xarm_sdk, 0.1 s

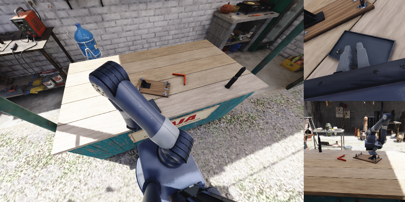R 395 24 800, 64 -62 -46, -70 -72 1, 13. Base. Camera 9 132 1469, 54 -18 -82, -31 -95 0
arm.set_servo_cartesian([394.8, 23.7, 800.3, 179.2, -62.8, -43.6])
arm.set_gripper_position(104)
base.move(0.0, 0.0, 0.0)

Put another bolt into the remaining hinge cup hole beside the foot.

arm.set_servo_cartesian([400.3, 17.4, 792.9, 180.1, -62.7, -43.8])
arm.set_gripper_position(90)
